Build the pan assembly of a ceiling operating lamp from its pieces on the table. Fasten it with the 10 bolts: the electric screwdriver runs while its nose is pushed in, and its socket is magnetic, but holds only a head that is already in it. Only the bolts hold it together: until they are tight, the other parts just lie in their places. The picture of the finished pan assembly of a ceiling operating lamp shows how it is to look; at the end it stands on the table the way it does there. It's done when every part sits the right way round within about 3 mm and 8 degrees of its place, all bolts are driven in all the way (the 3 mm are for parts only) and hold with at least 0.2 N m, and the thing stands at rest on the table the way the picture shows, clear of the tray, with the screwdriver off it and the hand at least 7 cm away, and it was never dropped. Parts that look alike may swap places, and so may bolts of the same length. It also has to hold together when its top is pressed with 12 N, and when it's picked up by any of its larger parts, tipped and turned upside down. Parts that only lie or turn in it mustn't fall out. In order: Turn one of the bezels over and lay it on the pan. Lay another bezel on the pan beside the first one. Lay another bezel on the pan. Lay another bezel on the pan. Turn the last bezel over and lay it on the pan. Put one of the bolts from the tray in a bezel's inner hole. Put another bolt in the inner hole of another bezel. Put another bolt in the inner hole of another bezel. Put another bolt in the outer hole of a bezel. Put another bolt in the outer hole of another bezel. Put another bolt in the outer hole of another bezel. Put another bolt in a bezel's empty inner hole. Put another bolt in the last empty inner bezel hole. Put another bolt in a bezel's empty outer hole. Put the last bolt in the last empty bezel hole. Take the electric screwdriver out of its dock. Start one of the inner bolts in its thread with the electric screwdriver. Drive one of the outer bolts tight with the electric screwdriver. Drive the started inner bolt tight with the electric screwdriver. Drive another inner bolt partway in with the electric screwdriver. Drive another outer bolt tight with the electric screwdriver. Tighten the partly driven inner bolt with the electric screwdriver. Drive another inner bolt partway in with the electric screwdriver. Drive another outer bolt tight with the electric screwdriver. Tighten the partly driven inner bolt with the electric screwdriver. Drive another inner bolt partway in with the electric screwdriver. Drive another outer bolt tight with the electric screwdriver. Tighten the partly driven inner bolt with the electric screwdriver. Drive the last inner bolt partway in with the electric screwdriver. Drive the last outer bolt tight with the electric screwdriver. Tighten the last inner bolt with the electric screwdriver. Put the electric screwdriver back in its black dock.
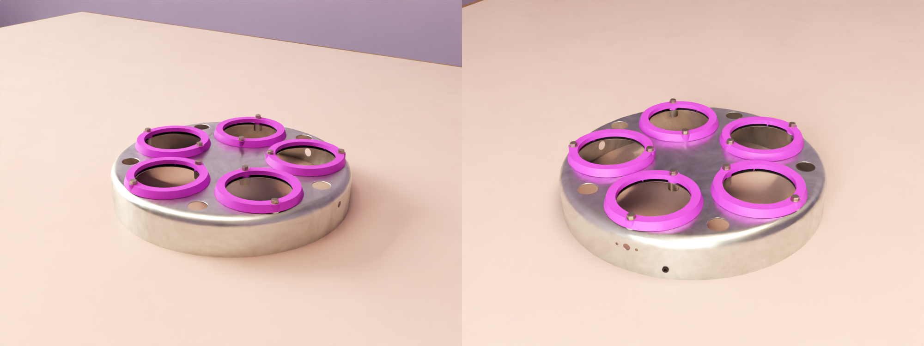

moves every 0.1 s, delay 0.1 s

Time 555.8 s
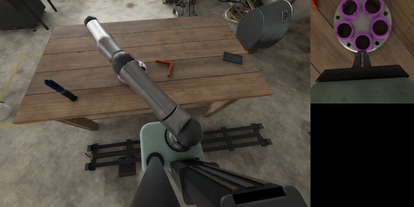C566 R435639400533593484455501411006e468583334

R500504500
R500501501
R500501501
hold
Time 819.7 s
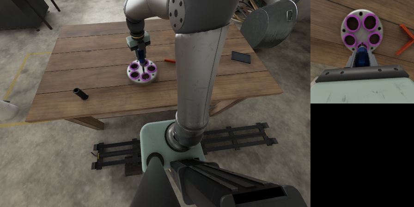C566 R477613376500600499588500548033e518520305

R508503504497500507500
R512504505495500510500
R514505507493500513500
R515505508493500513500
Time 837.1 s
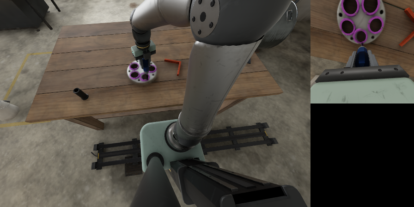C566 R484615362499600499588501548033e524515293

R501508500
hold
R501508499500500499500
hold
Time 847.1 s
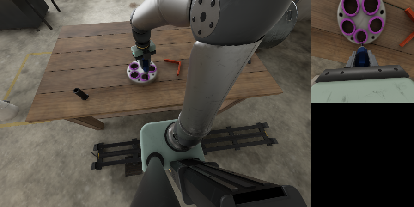C566 R484615362499600499588501548033e524515293

hold
R501507500
hold
hold
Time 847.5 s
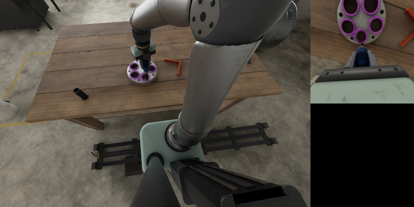C566 R484615362499600499588501548033e524515293

hold
R501508500
hold
hold
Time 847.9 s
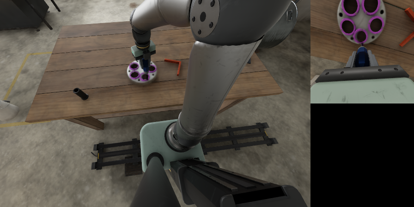C566 R484615362499600499588501548033e524515293

hold
hold
R501507500
R501506500
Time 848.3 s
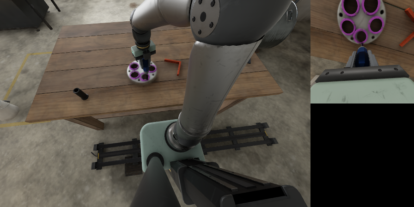C566 R484615362499600499588501548033e524515293

R501505500
hold
hold
hold
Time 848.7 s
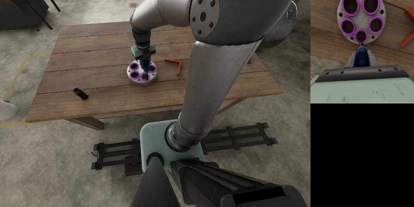C566 R484615362499600499588501548033e524515293

hold
hold
hold
hold
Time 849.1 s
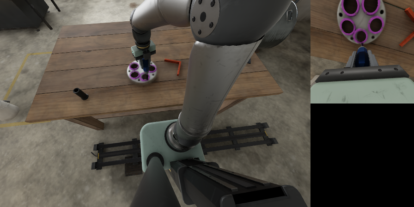C566 R484615362499600499588501548033e524515293

hold
hold
hold
hold
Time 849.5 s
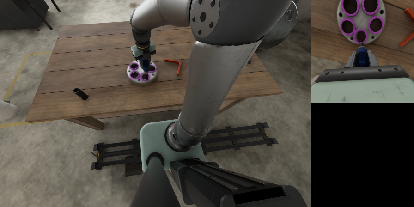C566 R484615362499600499588501548033e524515293

hold
hold
R501504500
hold
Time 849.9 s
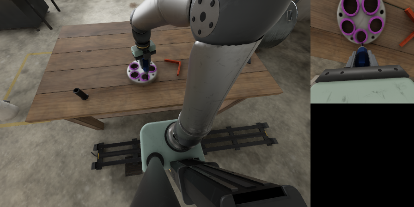C566 R484615362499600499588501548033e524515293

hold
hold
hold
hold
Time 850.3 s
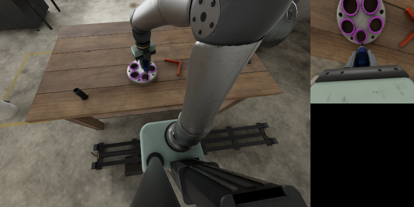C566 R484615362500600499588501548033e524515293

hold
hold
hold
hold
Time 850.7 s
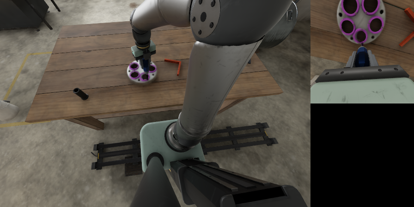C566 R484615362499600499588501548033e524515293

hold
hold
hold
hold
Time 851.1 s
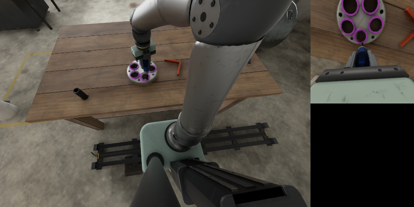C566 R484615362499600499588501548033e524515293

hold
hold
R500503499
R501501499
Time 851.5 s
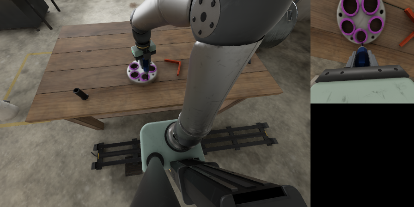C566 R484615362499600499588501548033e524515293

R501500499
R500500500
hold
R500501500
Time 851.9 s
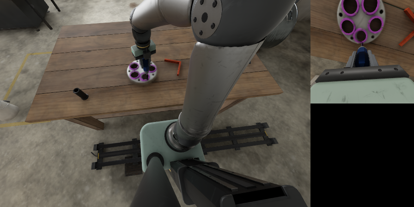C566 R484614362500600499588501548033e524515293

hold
hold
hold
hold
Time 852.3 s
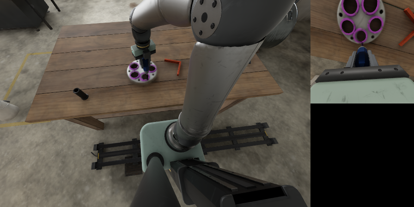C566 R484614362500600499588501548033e524515293

hold
hold
hold
hold
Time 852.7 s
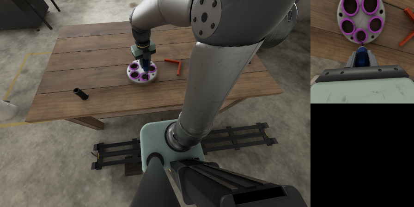C566 R484614362500600499588501548033e524515293

hold
hold
hold
hold
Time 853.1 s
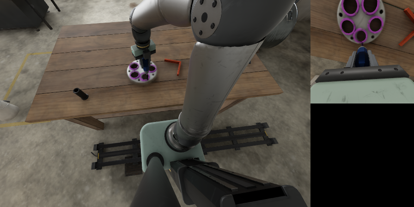C566 R484614362500600499588501548033e524515293

hold
hold
hold
hold
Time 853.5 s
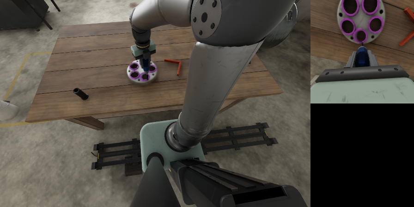C566 R484614362500600499588501548033e524515293

hold
hold
hold
hold
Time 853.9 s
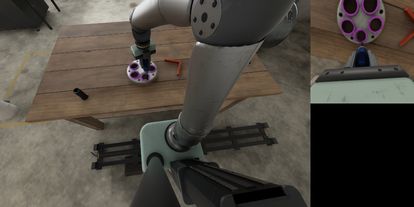C566 R484614362500600499588501548033e524515293

hold
hold
hold
hold
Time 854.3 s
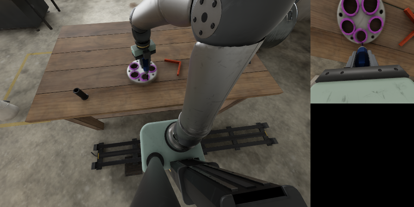C566 R484614362500600499588501548033e524515293

hold
hold
hold
hold
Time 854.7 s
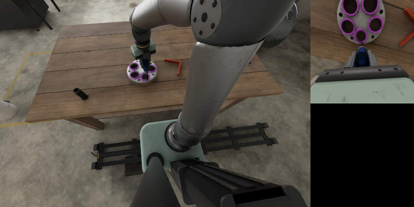C566 R484614362500600499588501548033e524515293

hold
hold
hold
hold
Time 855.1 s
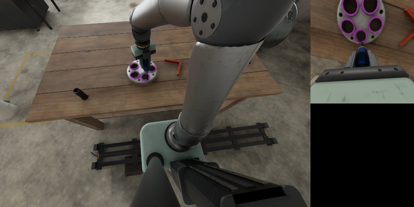C566 R484614362500600499588501548033e524515293

hold
hold
hold
hold
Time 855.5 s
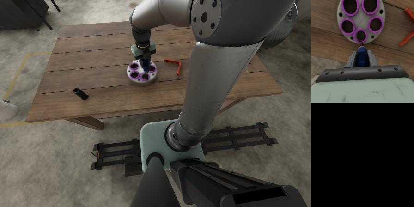C566 R484614362500600499588501548033e524515293

hold
hold
hold
hold
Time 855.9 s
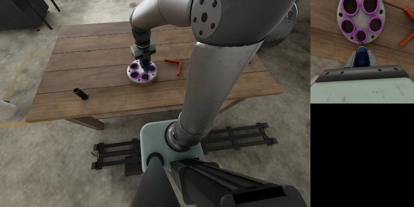C566 R484614362500600499588501548033e524515293

hold
hold
hold
hold
